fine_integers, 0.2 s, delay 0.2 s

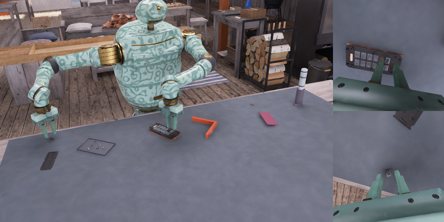R 225 -620 792, 0 -1 -100, 37 -93 1, 31. L 508 -108 805, 0 0 -100, 94 34 0, 24. Base. Camera 1531 -666 1503, -78 41 -47, 49 87 -5
22544,-61961,79247,30803,5854,19,3095,50848,-10788,80519,-18046,-25690,-67,2395,0,0,0

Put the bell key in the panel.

22588,-61994,78399,30908,5342,130,2495,50862,-10802,80504,-18050,-25694,-79,2395,0,5,0
